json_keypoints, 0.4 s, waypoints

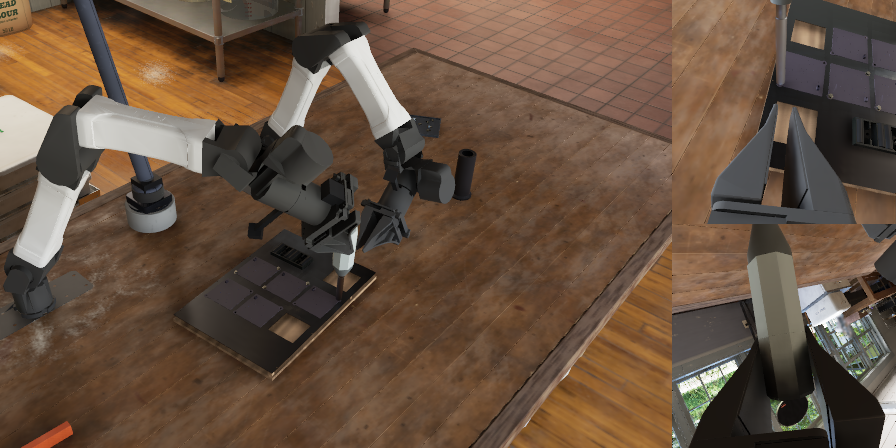R 497 26 199, 43 69 -58, -66 68 31, 34. L 441 147 89, 15 -85 -50, -98 -17 0, 12. Camera 1034 -653 883, -51 62 -60, 75 66 4
{"right": {"points": [445.1, -56.6, 268.4, 515.1, 7.5, 190.2, 479.5, 44.2, 207.0]}, "left": {"points": [422.9, 249.0, 149.4, 425.3, 144.2, 88.8, 456.6, 149.8, 88.8]}}

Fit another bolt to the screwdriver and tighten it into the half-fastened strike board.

{"right": {"points": [470.9, -83.9, 253.3, 529.7, -8.4, 177.7, 502.8, 20.0, 197.8]}, "left": {"points": [422.8, 248.9, 149.6, 425.3, 144.2, 88.8, 456.6, 149.8, 88.7]}}
